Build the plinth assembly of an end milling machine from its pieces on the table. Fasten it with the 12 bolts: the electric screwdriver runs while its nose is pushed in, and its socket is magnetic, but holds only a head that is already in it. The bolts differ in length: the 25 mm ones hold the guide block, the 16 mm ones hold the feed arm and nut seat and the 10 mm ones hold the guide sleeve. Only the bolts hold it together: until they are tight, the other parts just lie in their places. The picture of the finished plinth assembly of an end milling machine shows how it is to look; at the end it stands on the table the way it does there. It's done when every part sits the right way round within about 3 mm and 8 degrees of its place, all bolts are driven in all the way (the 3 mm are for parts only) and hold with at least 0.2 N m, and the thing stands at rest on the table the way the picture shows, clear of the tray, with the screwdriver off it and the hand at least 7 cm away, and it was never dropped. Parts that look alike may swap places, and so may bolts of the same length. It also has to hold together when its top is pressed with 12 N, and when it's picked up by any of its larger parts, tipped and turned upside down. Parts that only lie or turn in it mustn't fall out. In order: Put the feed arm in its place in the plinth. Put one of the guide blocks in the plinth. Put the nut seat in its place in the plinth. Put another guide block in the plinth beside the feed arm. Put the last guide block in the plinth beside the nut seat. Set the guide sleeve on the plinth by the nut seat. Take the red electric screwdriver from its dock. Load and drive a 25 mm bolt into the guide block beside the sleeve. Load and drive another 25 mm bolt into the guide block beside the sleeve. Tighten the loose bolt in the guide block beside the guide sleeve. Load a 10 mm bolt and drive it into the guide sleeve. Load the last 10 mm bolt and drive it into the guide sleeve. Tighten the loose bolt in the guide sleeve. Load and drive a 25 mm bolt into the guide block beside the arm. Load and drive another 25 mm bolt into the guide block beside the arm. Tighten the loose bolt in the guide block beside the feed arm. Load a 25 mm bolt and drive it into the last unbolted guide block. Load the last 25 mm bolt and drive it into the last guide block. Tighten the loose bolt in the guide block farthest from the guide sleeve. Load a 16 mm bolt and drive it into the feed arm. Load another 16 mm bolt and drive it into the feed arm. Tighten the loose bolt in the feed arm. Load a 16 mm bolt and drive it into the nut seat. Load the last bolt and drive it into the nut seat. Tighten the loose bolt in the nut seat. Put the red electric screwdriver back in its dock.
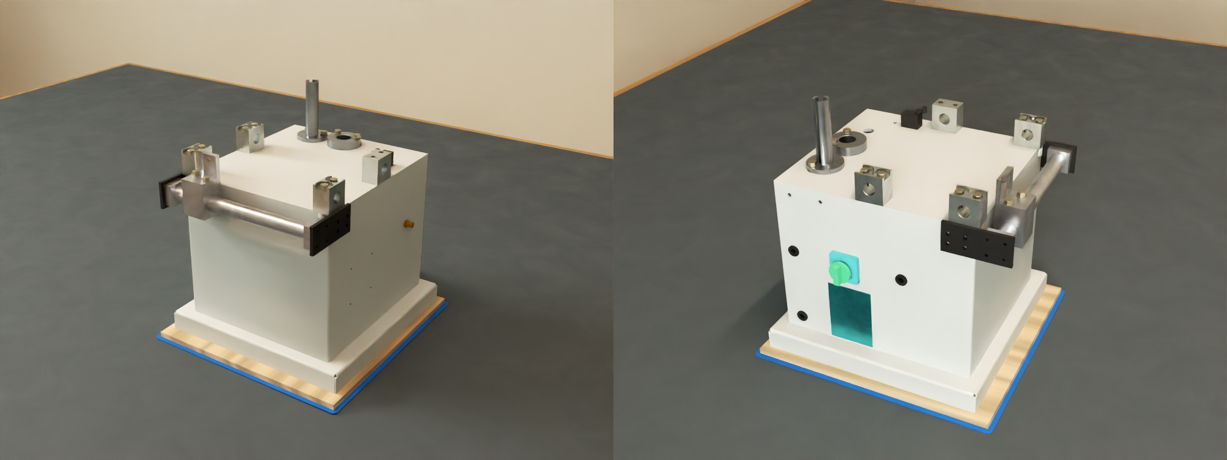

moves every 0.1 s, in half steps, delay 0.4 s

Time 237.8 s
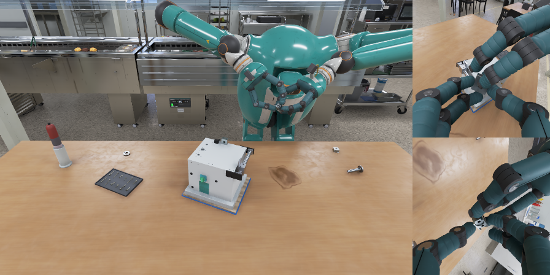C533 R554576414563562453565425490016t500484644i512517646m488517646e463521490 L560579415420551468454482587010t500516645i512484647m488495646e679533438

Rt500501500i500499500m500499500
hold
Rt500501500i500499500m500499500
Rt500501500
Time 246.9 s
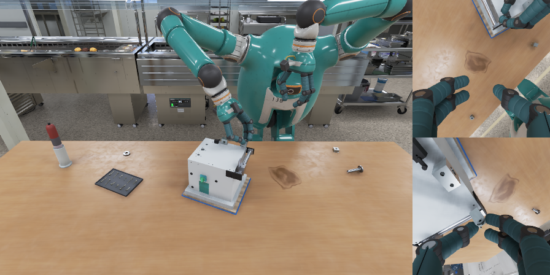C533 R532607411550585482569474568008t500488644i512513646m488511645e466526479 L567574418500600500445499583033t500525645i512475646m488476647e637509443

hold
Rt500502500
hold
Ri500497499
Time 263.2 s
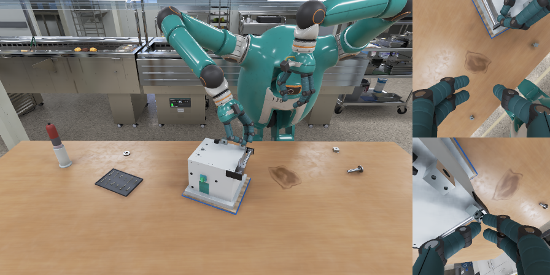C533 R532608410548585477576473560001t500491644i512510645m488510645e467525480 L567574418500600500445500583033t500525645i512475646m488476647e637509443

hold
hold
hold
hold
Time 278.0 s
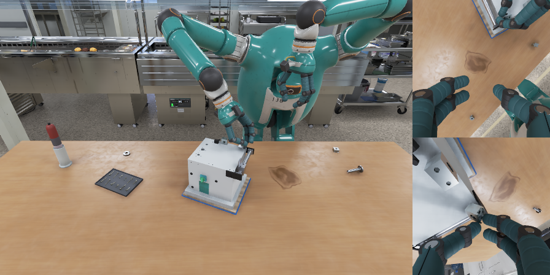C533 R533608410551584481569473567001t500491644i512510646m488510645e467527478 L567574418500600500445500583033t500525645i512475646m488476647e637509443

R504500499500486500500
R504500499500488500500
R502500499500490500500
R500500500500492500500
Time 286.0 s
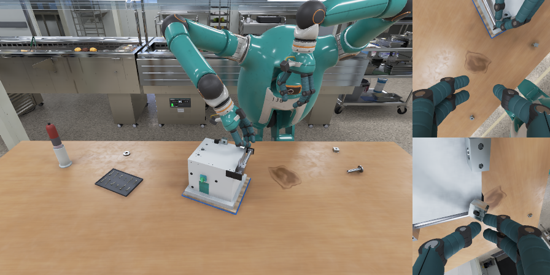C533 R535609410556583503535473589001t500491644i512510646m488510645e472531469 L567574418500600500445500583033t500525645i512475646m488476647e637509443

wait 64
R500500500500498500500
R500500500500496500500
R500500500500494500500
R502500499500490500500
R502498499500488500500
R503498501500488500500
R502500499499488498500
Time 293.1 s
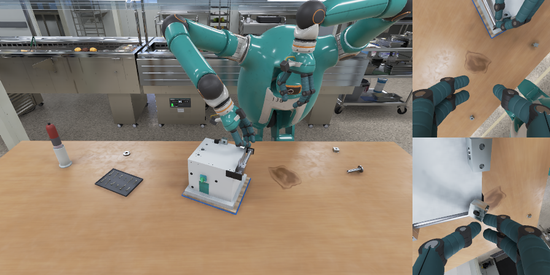C533 R535609410556583504534473590001t500491644i512510646m488510645e472531469 L567574418500600500445500583033t500525645i512475646m488476646e637509443

R502502499499486498500
R502500499500486500500
R502498499500488500500
R503500501500490500500
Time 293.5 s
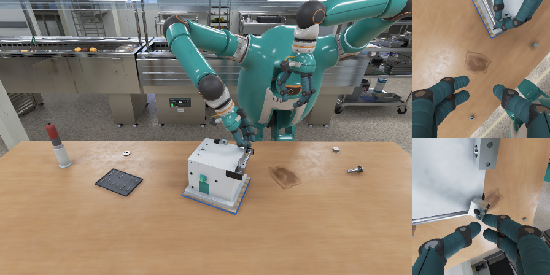C533 R536608410555583509526473593001t500491644i512510646m488510645e474531467 L567574418500600500445500583033t500525645i512475646m488476647e637509443

R502502499500490500500
hold
R501502502500496500500
R501502502
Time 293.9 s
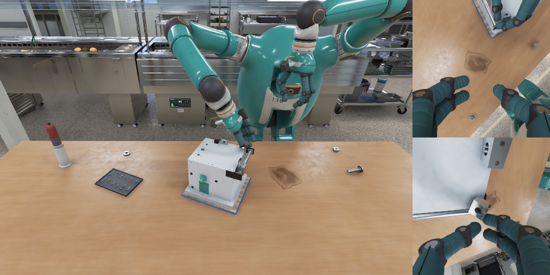C533 R536608410555583514517473595001t500491644i512510646m488510645e475532465 L567574418500600500445500583033t500525645i512475646m488476647e637509443

hold
hold
hold
hold
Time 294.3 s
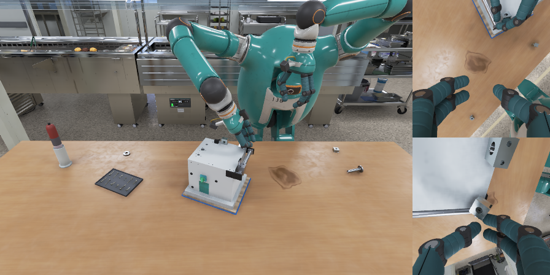C533 R536609410554583516513473595001t500491644i512510646m488510645e476533464 L567574418500600500445500583033t500525645i512475646m488476647e637509443

hold
hold
hold
hold
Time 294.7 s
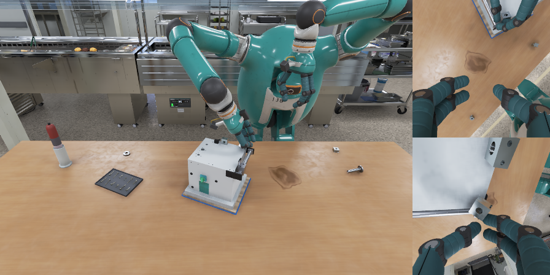C533 R536609410554583516512473596001t500491644i512510646m488510645e476533464 L567574418500600500445500583033t500525645i512475646m488476647e637509443

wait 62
R500500500500498500500
R500500500500496500500
R500500500500492500500
R501500502500490500500
R503500501500488500500
R502500499500486500500
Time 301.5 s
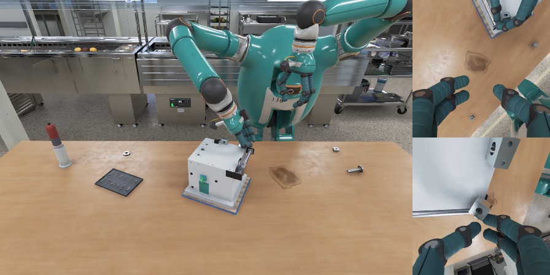C533 R536609410554583517511473596001t500491644i512510646m488510645e477533463 L567574418500600500445500583033t500525645i512475646m488476646e637509443

R502500499500486500500
R502500499499486498500
R501500502499486498500
R502500503500488500500
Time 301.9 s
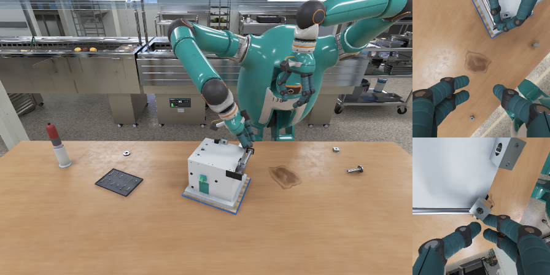C533 R536609410552583522503473596001t500491644i512510646m488510645e478533461 L567574418500600500445500583033t500525645i512475646m488476647e637509443

R501500502500488500500
R499500503500488500500
R499500503500492500500
hold
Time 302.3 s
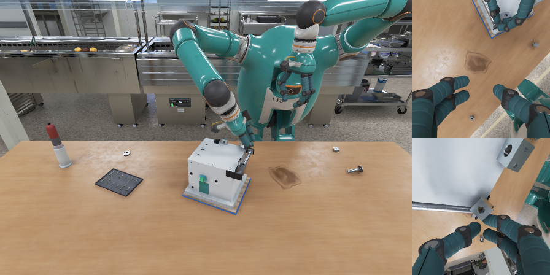C533 R537609410550582526493473596001t500491644i512510646m488510645e480534459 L567574418500600500445500583033t500525645i512475646m488476647e637509443

hold
hold
hold
hold
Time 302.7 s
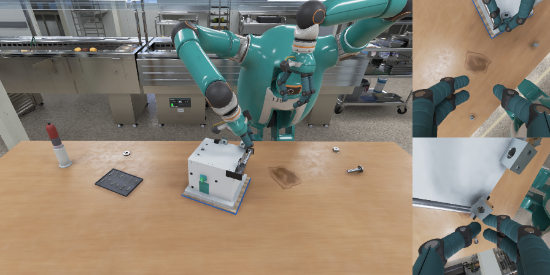C533 R537609411548582529487474596001t500491644i512510646m488510645e481535459 L567574418500600500445500583033t500525645i512475646m488476647e637509443

hold
hold
hold
R500500500500498500500
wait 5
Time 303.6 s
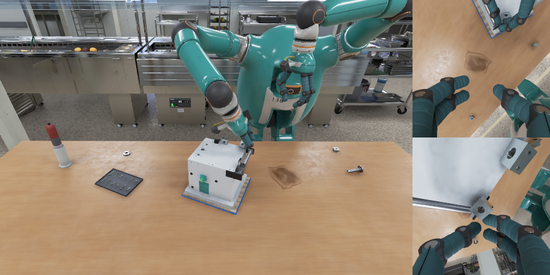C533 R537609411548582530486474595001t500491644i512510646m488510645e482535458 L567574418500600500445500583033t500525645i512475646m488476646e637509443

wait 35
R499498503500498500500
hold
hold
R498500501499498498500
R499500503497496499500
hold
R500498500500498500500
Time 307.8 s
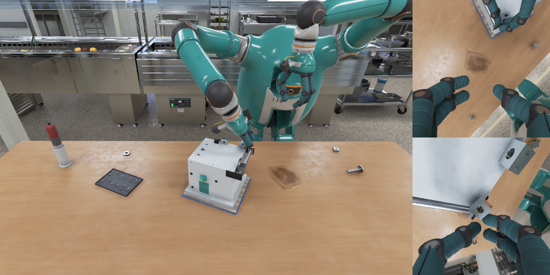C533 R536609411548582530485474595001t500491644i512510646m488510645e481535458 L567574418500600500445500583033t500525645i512475646m488476647e637509443

hold
hold
hold
hold
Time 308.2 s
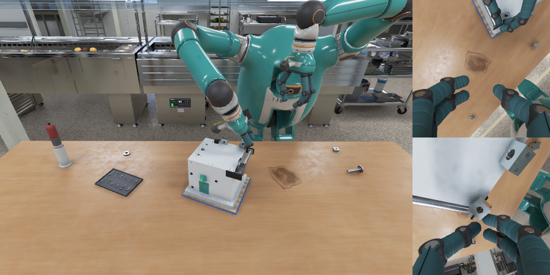C533 R536608412548583530483475595001t500491644i512510646m488510645e481534459 L567574418500600500445500583033t500525645i512475646m488476647e637509443

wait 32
R500498500
R500488500
R498474501
R498458501
R500452500
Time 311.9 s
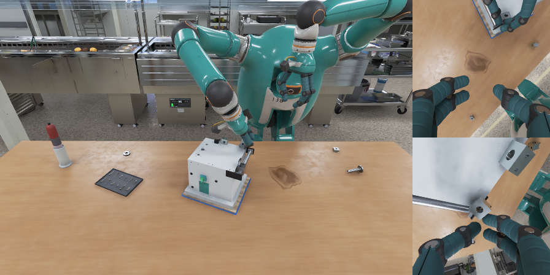C533 R536608412548582531483474595001t500491644i512510646m488510645e481534459 L567574418500600500445500583033t500525645i512475646m488476647e637509443

R502460499
R502476499
R500490500
hold
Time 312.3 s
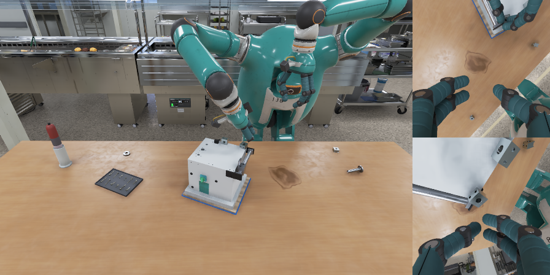C533 R536600412548583530483475595001t500491644i512510646m488510645e481531460 L567574418500600500445500583033t500525645i512475646m488476647e637509443

hold
hold
hold
hold
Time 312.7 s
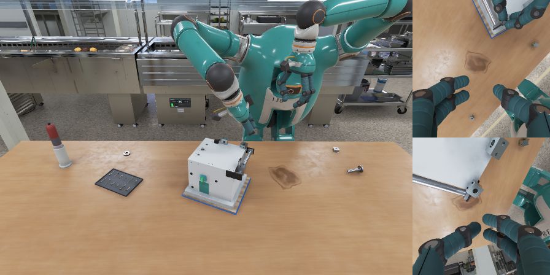C533 R536597412548582531483474595001t500491644i512510646m488510645e481530461 L567574418500600500445500583033t500525645i512475646m488476647e637509443

hold
B500498500
B500494500
B500489500
B500484500
B500480499
B500475499
B500472500
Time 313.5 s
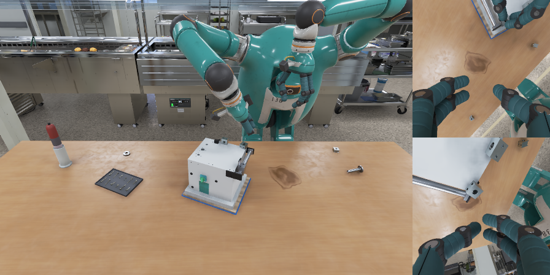C533 R534597412547583531483474595001t500491644i512510646m488510645e478530461 L565574418499600500445500583033t500525645i512475646m488476647e635509443

B500469500
B499466499
B499464499
B500463500
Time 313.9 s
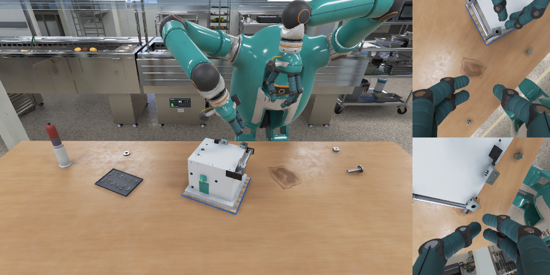C533 R524597412548583531483474595001t500491644i512510646m488510645e468530461 L554574418500600500445500583033t500525645i512475646m488476647e625509442

B500463500
B500463499
B500464499
B500465499
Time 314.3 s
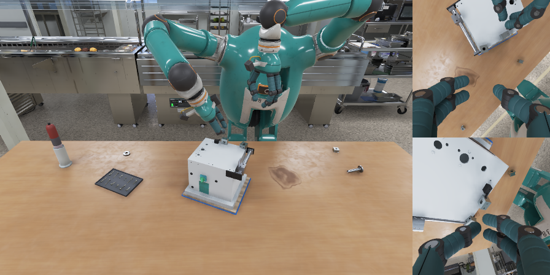C533 R508597412548582530483475595001t500491644i512510646m488510645e453530461 L539574418500600500445500583033t500525645i512475646m488476647e609509443

B500467500
B500470500
B500474500
B500478499
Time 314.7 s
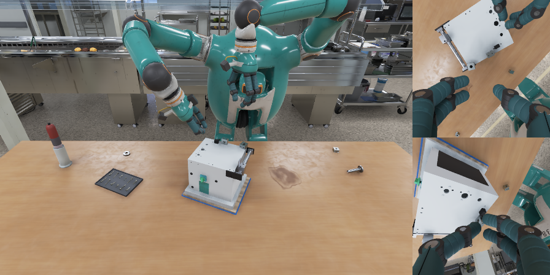C533 R492597412548582530484474595001t500491644i512510646m488510645e437530461 L523574418500600500445500583033t500525645i512475646m488476646e593509443

B499482499
B499486500
B500491500
B500496500
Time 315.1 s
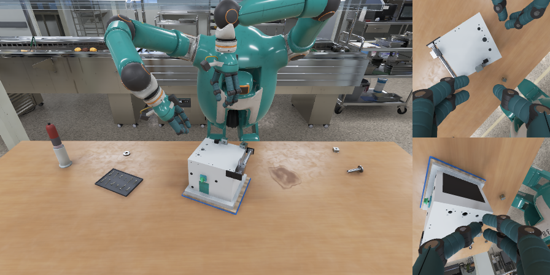C533 R481597412548582530484474595001t500491644i512510646m488510645e427530462 L512574418500600500445500584033t500525645i512475646m488476647e584509443

hold
hold
hold
hold
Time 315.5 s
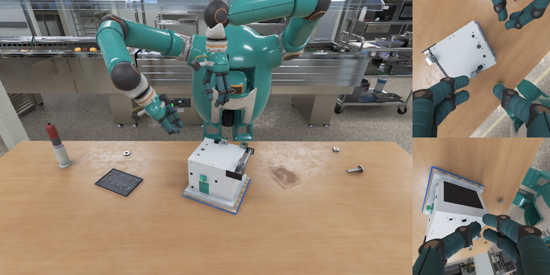C533 R476597413548582530484474595001t500491644i512510646m488510645e421530462 L506574419500600500445500584033t500525645i512475646m488476647e577509443

hold
hold
hold
hold
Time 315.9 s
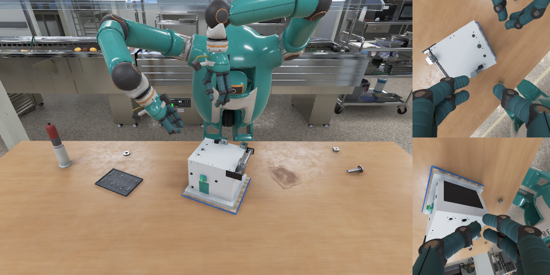C533 R476597413548582530484474595001t500491644i512510646m488510645e421530462 L507574419500600500445500584033t500525645i512475646m488476647e578509443

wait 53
B500496500
B500490500
B500484500
B501478500
B501473500
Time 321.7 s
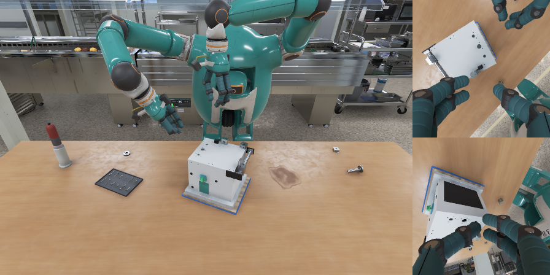C533 R476597413548582530484474595001t500491644i512510646m488510645e421530462 L507574419500600500445500584033t500525645i512475646m488476647e577509443

B501469500
B501467501
B501465501
B501465500
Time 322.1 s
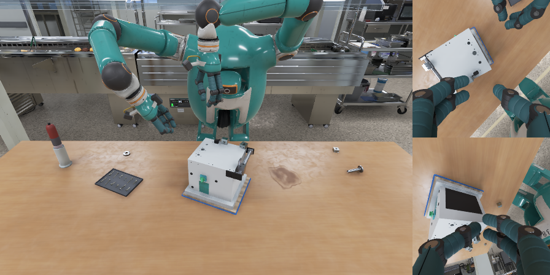C533 R467597412548583530484474595001t500491644i512510646m488510645e412530462 L498574419499600500445500584033t500525645i512475646m488476647e568509443

B501466500
B500468500
B500471500
B501476500
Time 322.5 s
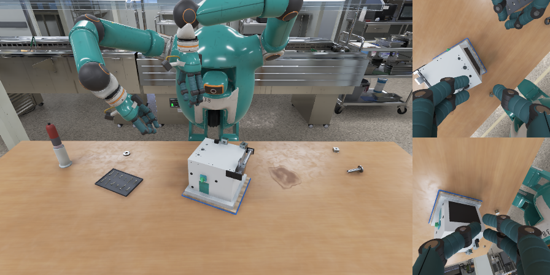C533 R452597412548582530484474595001t500491644i512510646m488510645e397530461 L483574418500600500445500583033t500525645i512475646m488476647e553509442

B501481500
B500487500
B500494500
hold
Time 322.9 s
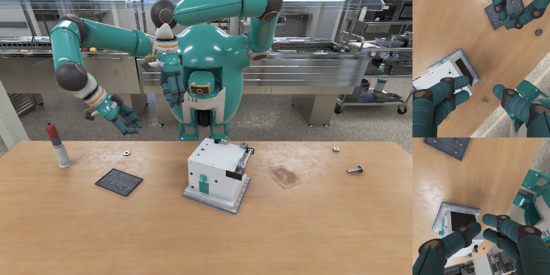C533 R439597412548582530484475595001t500491644i512510646m488510645e384530461 L470574418500600500445500583033t500525645i512475646m488476647e541509442

hold
hold
hold
hold
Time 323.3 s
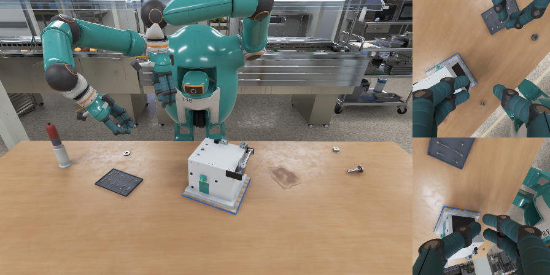C533 R436597412548582530484475595001t500491644i512510646m488510645e381530461 L466574418500600500445500583033t500525645i512475646m488476647e537509442

hold
hold
hold
hold
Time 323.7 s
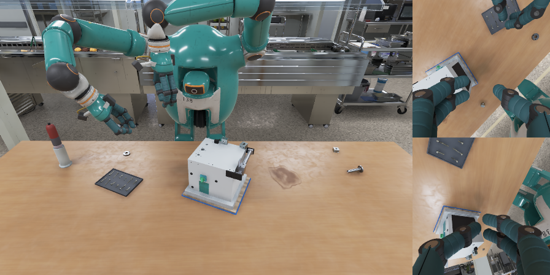C533 R436597412548582530484474595001t500491644i512510646m488510645e381530461 L467574418500600500445500583033t500525645i512475646m488476646e537509442

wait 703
Lt500501500
L512502497502490503500
Rt500498501i500501501m500501501 L531504489504476507500i500499500m500499500
Rt500496502i500502501m500502501 L559510480507454510500
Rt500496502i500502501m500502501 L581516474510432515500
L591520475514420517500e608500507
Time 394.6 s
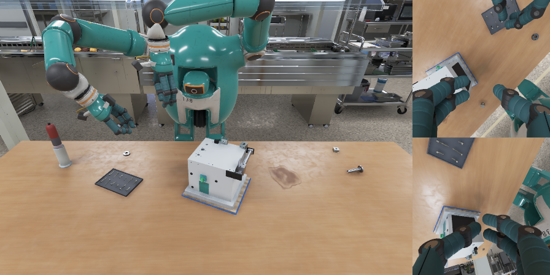C533 R436597412548582530484474595001t500491644i512510646m488510645e381530461 L467574418499600501443499582033t500526645i512475646m488476647e539509442

L591522478516416516500
Rt500499500 L587522483516416513500
L586522488516414513500e594498529
L585528494516412513500
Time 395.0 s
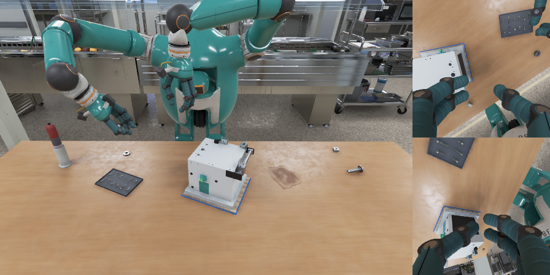C533 R436597412548582530484474595007t500488645i512511646m488511646e381531461 L483578413487599505413486548034t500526645i512475646m488475647e557509442

L582530496514412514500
L578540501517412515500e577504543
L571528505514412514500
L567528510514414514500
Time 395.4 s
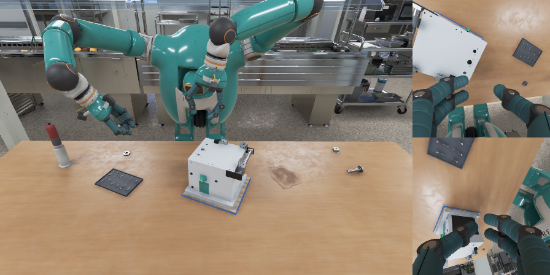C533 R436596411548583530484475595008t500487645i512512647m488512646e381529461 L501582410473596503405474485034t500526645i512474646m488475647e578509448

L567522513514414517500
L567534518513414520500e567512556
L562534521513414523500e575532558
L556532523509418525500e573544559
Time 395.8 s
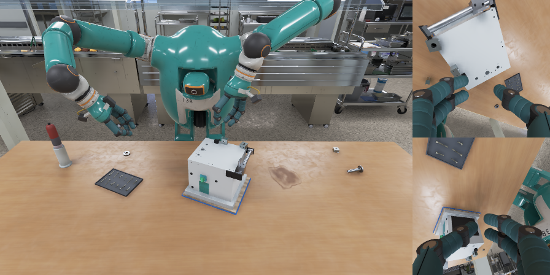C533 R436598412548582531484474595008t500487645i512512647m488512646e380531461 L515589410465593495432470433034t500526645i512474646m488475647e590510455

L552534523507422524500
L544534526507428524500e554544555
L534534523505436526500e551556548
L527536515503448522500
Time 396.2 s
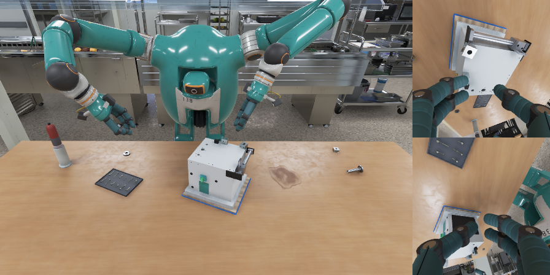C533 R436597412548582530484474595008t500487645i512512647m488512646e381530461 L530596414458587476498472404034t500526645i512474646m488475647e609515470

L513526506500468514500
L500518500
hold
hold
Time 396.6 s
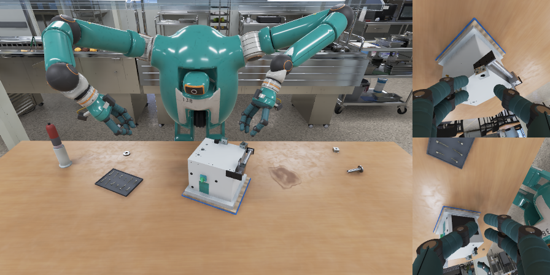C533 R436597412548583530484475595008t500487645i512512647m488512646e380530461 L538603419458581458546479414034t500526645i512474646m488475647e619525481

L503500501500498500500
hold
hold
hold
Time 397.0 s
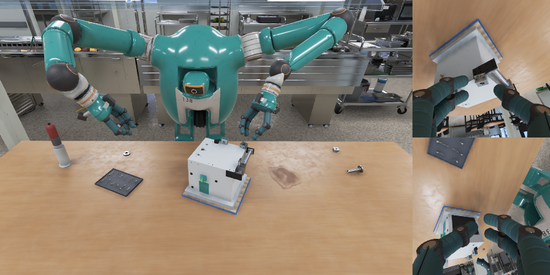C533 R436597412548582530484474595008t500487645i512512647m488512646e381530461 L538606419458580456551481416034t500526645i512474646m488475647e619526480

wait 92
L499502498i500501500
L497508495
L493516493i500499500
L489522491t500496499i500502499m500503499
L487526487499500498500
